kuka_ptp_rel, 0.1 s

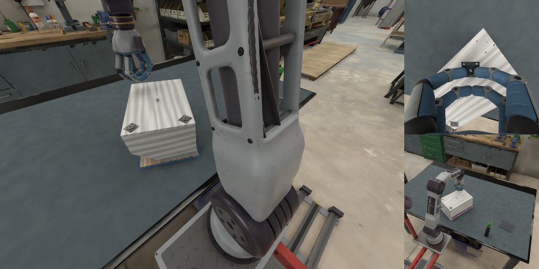R joints 2 15 93 1 73 64, 836 -11 208, -1 3 -100, 40 -92 -3, 11, tips 18 -15 131, 18 12 131, -18 6 130, -18 -6 130. Torso joints 217. Base. Camera 311 138 430, 53 -45 -72, -65 -76 0

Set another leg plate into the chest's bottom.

PTP_REL {A1 0.43, A2 0.10, A3 0.49, A4 0.07, A5 -0.79, A6 0.55}
GRIP(0.0)
